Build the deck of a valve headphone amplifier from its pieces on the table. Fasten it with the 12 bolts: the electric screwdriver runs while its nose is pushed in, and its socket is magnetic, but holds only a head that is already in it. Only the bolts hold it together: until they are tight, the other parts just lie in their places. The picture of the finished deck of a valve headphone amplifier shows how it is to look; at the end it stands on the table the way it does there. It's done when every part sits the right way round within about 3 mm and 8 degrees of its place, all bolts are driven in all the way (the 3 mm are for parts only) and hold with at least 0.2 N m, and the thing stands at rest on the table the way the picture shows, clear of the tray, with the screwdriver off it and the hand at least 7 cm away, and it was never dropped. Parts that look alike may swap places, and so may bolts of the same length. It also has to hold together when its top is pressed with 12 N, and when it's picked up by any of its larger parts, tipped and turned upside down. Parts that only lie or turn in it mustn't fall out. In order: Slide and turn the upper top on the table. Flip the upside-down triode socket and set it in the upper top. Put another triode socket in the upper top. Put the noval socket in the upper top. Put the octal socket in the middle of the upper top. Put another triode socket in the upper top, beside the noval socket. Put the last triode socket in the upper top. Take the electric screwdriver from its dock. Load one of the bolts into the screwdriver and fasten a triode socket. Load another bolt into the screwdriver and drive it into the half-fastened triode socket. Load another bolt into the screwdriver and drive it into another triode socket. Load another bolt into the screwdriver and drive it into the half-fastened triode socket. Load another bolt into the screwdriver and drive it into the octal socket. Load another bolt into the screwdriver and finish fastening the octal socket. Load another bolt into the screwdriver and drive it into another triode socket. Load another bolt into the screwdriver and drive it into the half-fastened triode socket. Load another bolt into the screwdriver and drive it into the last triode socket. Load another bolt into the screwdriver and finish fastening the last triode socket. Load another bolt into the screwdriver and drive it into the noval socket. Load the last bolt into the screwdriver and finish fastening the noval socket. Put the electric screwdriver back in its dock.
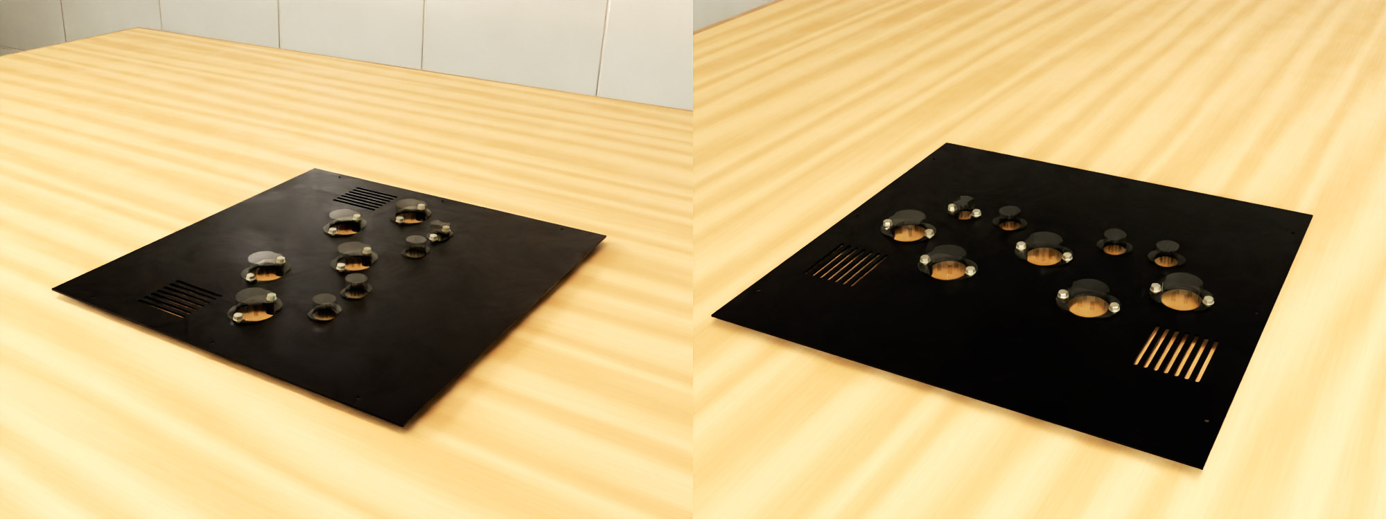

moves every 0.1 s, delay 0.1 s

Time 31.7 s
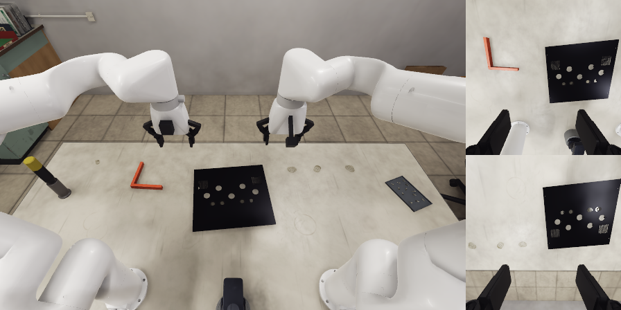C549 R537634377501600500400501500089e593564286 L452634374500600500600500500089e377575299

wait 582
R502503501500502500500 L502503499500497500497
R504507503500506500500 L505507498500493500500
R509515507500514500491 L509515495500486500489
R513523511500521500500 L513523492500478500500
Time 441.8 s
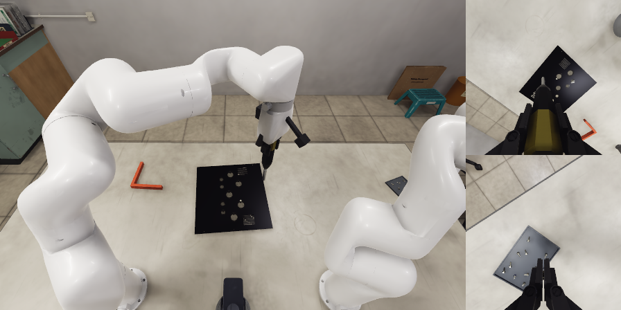C549 R678681361509598484448491415002e598572313 L526628365500600499429500430033e440570303

R441495506496492515500
R441495506497491515500
R444495506498491515500
R443495506498491515500
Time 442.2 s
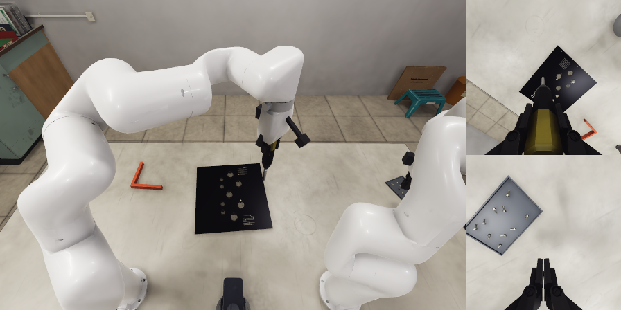C549 R656677363493597479461478411002e594569308 L526628365500600500429500430033e440570303

R445495507499492515500
R444495508499492515500
R444496506500492515500
R444495505500492515500
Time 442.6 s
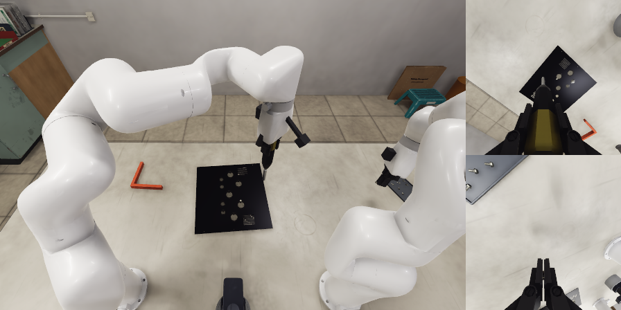C549 R633675366476594475477470407002e591567306 L526628365500600500429500430033e440570303

R445497505500493516500
R443498509501493516500
R444500509502493515500
R443502510502493515500
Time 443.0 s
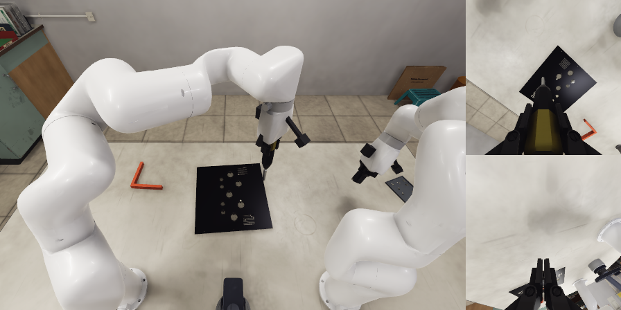C549 R611674368460587472494467406002e589567305 L526628365500600500429500430033e440570303

R444503509502493515500
R445503509503494516500
R445502508504494516500
R446502507504495516500
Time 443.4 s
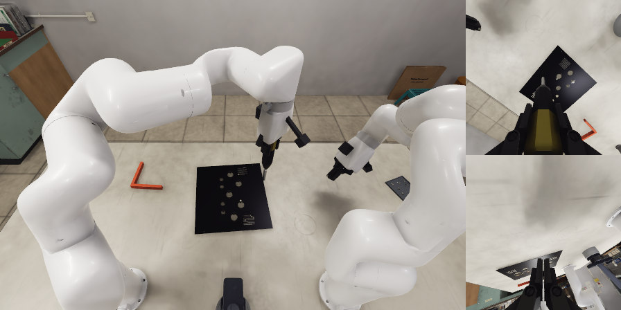C549 R588674372446578470510471405002e588568308 L526628365500600500429500430033e440570303

R445501507504495515500
R444502507504495515500
R445503506504495515500
R447504505505496515500
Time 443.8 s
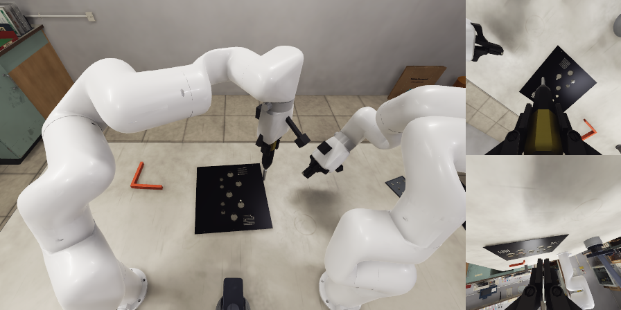C549 R565675375433567469523480405002e586569312 L526628365500600500429500430033e440570303

R446504503506497515500
R447503502506497515500
R451502500505498514500
R457501498504498512500
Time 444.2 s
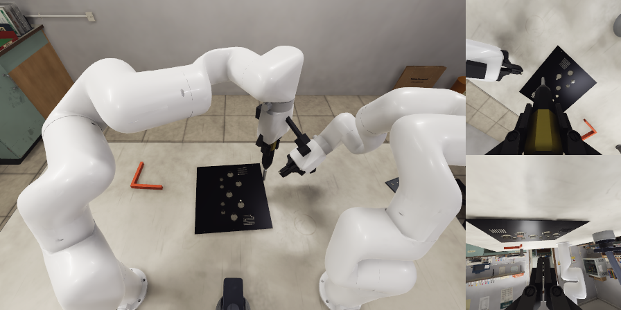C549 R544676377422554469532492406002e584571317 L526628365500600500429500430033e440570303

R465501496503499507500
R477502495
R488500497
hold
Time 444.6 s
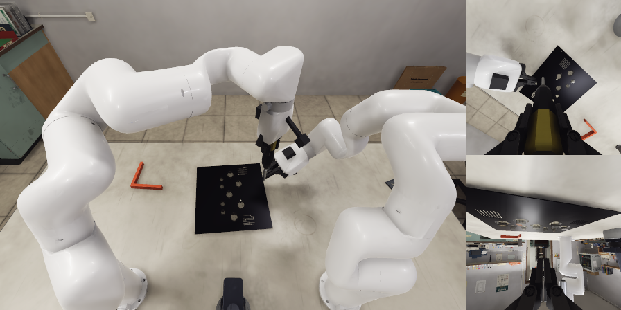C549 R529676375417546469535500406002e581572319 L526628365500600500429500430033e440570303

hold
hold
hold
hold
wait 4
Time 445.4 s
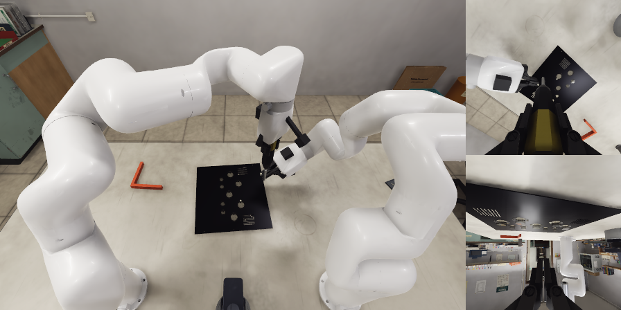C549 R528676375417546470534500406002e581572319 L526628365500600500429500430033e440570303

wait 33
R501500495 L500498500500503500500
R502500488 L500498500500508500500
R503499483 L501499500500513500500
R504498482 L500499500500516500500
R504498485 L500499499500516500500
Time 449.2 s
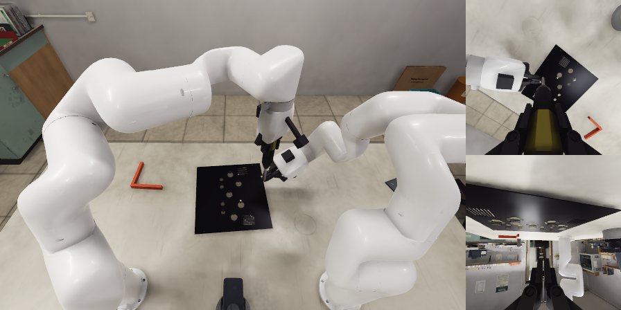C549 R529676371417546470534500406002e581571316 L526628365500600500422500437033e440570303

R503498491 L500499499500516500500
R502498496 L500500499500516500500
L499500500500515500500
L499498501500511500500
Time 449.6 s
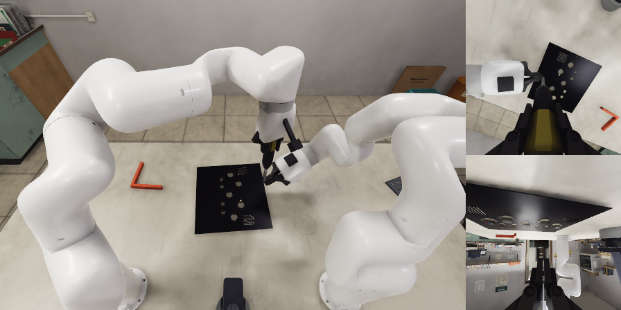C549 R530675367417546470534500406002e581569312 L526628365500600499410500457033e440570303

hold
hold
hold
hold
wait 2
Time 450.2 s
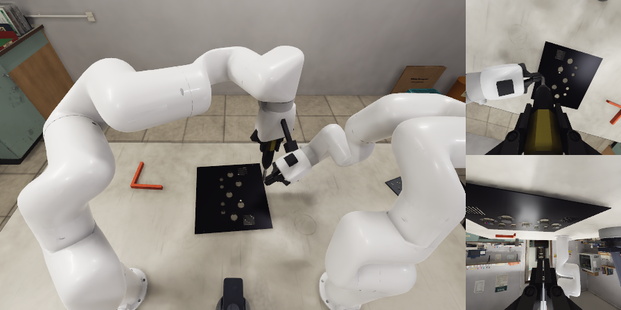C549 R530675366417546470534500406002e581569312 L526628365500600499406499466033e440570304

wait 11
R499499500
hold
R498499500
R499500500
hold
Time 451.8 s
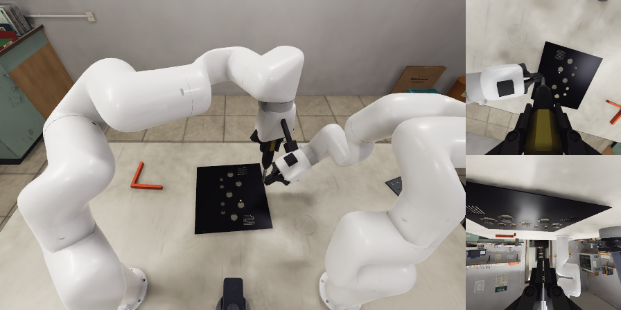C549 R530675366417546470534500406002e581569312 L526628365500600499406499466033e440570304

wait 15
R500498500
R500496500
R500496500
R500498500
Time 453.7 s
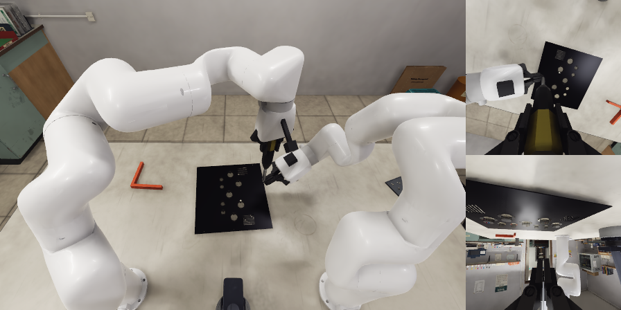C549 R530674367417546470534500406002e581569312 L526628365500600499406499466033e440570304

hold
hold
hold
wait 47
R500500500500500500514
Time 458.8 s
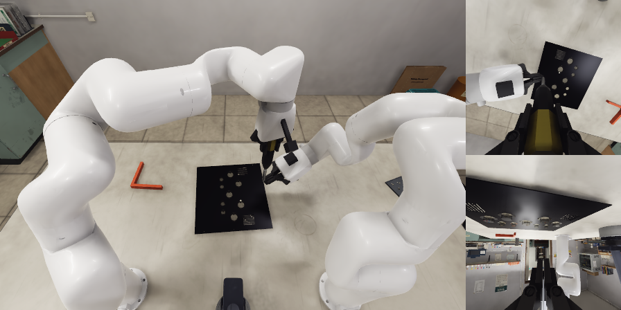C549 R530674367417546470534500406002e581568311 L526628365500600500406499466033e440570304

hold
R500501500500500500506
R503502501
R508504502
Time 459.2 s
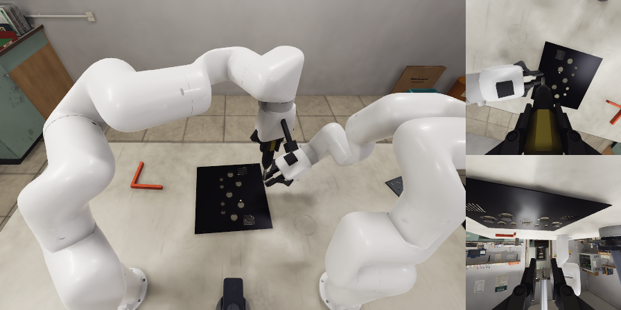C549 R530674367417546470534500406020e581569311 L526628365500600499406499466033e440570304

R509505505499500498500 L498500498
R505505507497500495500 L495503497
R493507511495501490500 L490508494
R481510514492501485500 L484513491
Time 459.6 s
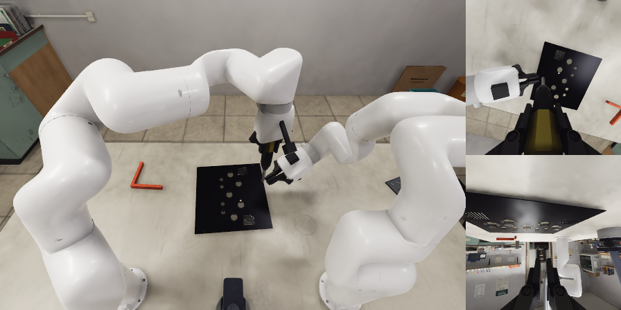C549 R532676369419549469534496406008e582569313 L525629364500600500406500466033e439569303

R467514514489501480500 L480519487
R462518515488502477500 L477522486
R459520515488503475500 L476525484
R459520516489503474500 L475525485
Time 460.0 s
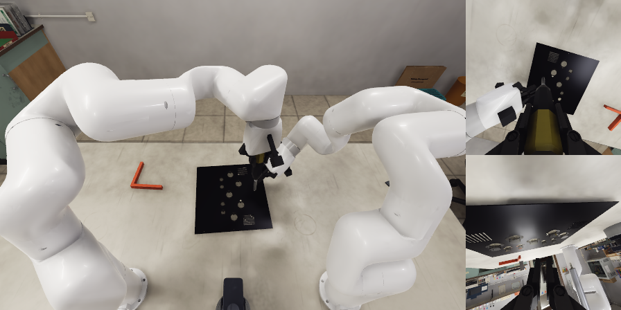C549 R520682375434565461527473408008e576572318 L517638359500600500406500466033e432566297

R461516515490504475500 L477523486
R464513513492504478500 L480520488
R473512509494503483500 L486517491
R483513505497502489500 L492515493
